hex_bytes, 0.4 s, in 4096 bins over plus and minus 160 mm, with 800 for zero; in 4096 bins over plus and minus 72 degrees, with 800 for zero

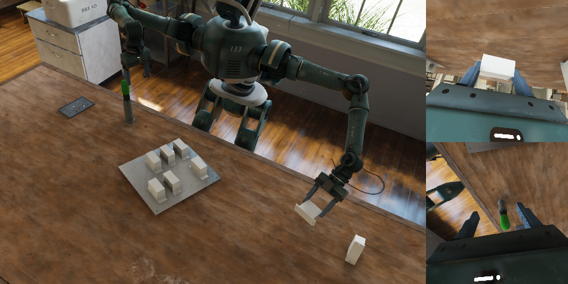R -265 808 1229, -1 100 0, -72 -1 -69, 82. L 422 1018 763, -56 71 -43, 61 0 -79, 66. Base. Camera 1091, 4 68 73, 100 -5 0

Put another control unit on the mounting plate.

8008008008008008004217587268407F98018A07DC800800800
